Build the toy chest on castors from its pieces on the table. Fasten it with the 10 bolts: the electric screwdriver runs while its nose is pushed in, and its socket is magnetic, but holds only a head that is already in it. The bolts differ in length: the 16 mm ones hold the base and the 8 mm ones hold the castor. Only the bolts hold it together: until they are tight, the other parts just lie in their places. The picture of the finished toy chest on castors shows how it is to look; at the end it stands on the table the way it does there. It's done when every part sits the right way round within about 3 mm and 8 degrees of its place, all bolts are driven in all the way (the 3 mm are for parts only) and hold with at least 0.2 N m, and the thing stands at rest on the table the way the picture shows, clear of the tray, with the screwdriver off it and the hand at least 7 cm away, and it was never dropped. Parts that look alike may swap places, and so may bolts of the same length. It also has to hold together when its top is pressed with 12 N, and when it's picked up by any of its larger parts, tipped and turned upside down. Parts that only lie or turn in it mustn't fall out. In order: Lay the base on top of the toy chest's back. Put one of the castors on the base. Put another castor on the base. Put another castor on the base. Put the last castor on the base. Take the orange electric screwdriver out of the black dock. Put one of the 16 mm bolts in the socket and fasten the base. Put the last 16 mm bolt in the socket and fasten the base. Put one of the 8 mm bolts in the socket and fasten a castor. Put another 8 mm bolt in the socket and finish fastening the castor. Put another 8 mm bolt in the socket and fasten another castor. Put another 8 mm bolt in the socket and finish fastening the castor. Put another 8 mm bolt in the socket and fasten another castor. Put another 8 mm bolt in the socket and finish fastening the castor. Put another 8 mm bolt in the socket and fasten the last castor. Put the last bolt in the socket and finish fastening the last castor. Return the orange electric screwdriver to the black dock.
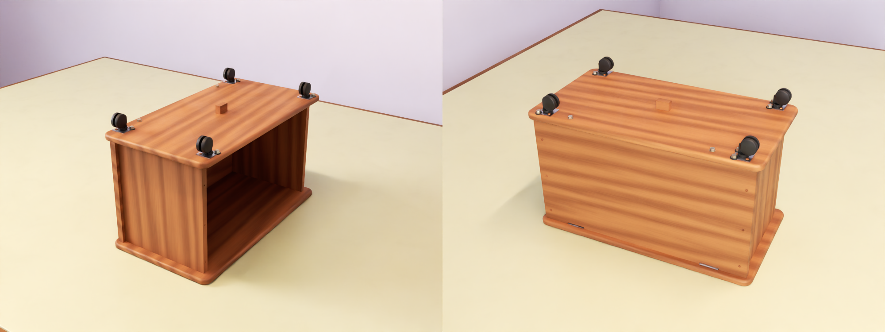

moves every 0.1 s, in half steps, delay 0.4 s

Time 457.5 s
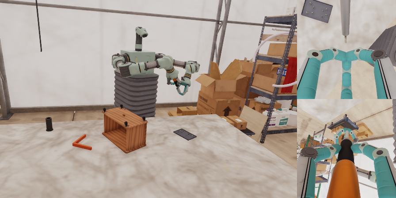C518 R561588626540571558435478572022t500480644i516509644m484509644e469563592 L578620653472586457404474510000t500505632i504497632m494497632e616573745

B500500525
B500500513
hold
hold
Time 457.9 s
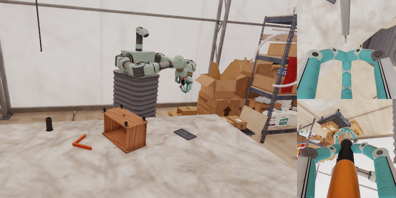C518 R575588641530571564424478561022t500480644i516509644m484509644e490563592 L588620671480586453403474495000t500505632i504497632m494497632e610573768

hold
hold
hold
hold
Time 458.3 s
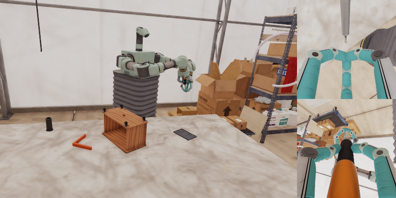C518 R579588646527571565421478557022t500480644i516509644m484509644e496563593 L590620676482586452404474490000t500505632i504497632m494497632e607573774

hold
hold
Ri467480472
hold
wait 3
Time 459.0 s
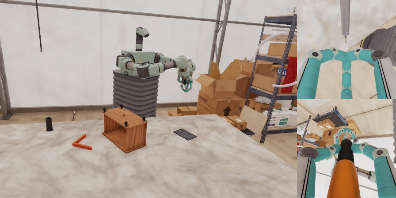C518 R579588646527571565421478557022t500480644i516509644m484509644e496563593 L590620676482586452404474490000t500505632i504497632m494497632e607573774

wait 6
R495494498
R491492493
R483488481499504503500
R470482465497508508500
R453480446495514515500
R433480424492520523500
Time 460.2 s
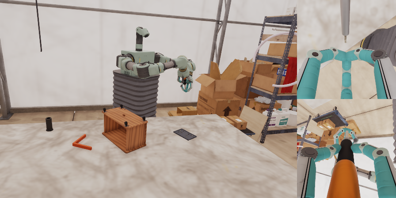C518 R579588646527571565421478557022t500480644i516509644m484509644e496563593 L590620676482586452404474490000t500505632i504497632m494497632e607573774

R419484410490524528500
R410486399487528531500
R404490395486532534500
R401492392486534534500m532480473
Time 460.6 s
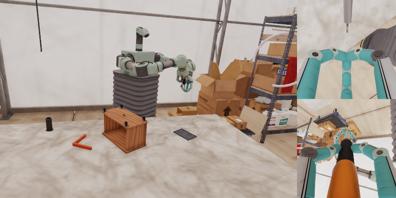C518 R576586642527572564424476560022t500480644i516509644m484509644e493561591 L590620676482586452404474490000t500505632i504497632m494497632e607573774

R398494391486536534500
R400494390483538533500
R401492392483538531500
R403490393482540529500
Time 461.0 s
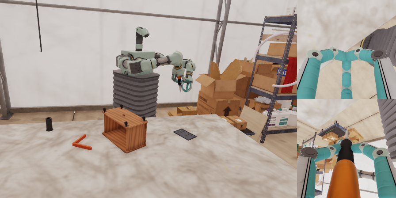C518 R564585627524580556437469571022t500480644i516509644m484509644e482555586 L590620676482586452404474490000t500505632i504497632m494497632e607573774

R404490395482540529500
R405492397483540527500m532481473
R405494397483540527500
R406494399482542525500
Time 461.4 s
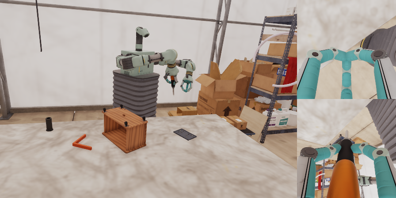C518 R550585610519587545457466584022t500480644i516509644m484509644e469549583 L590620676482586452404474490000t500505632i504497632m494497632e607573774

R406492399480542524500
R406492399479542522500
R407492398478542520500
R407492396478542520500
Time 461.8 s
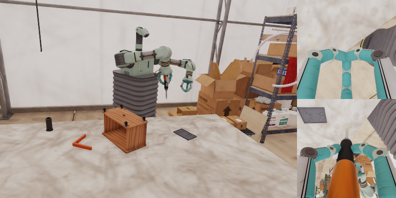C518 R536585593515593533481470593022t500480644i516509644m484509644e458545582 L590620675482586452404474490000t500505632i504497632m494497632e607573774

R408492393477544518500
R406492394476544516500
R408494400478542514500
R417502409479538511500
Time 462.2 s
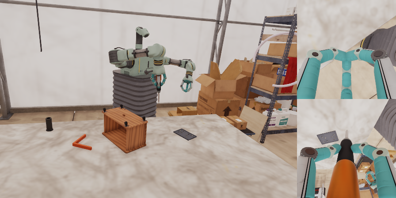C518 R522584577510597521505479598022t500480644i516509644m484509644e449541582 L590620675482586452404474490000t500505632i504497632m494497632e607573774

R429510423482532510500
R446522444486524508500
R465526463489516505500
R482526482
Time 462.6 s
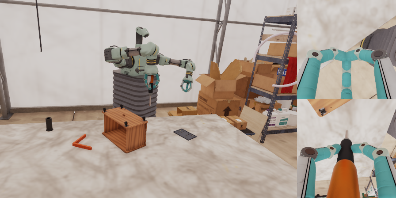C518 R508584560504600508528491596022t500480644i516509644m484509644e441539583 L590620675482586452404474490000t500505632i504497632m494497632e607573774

R491520493
R496510502498502501500
hold
hold
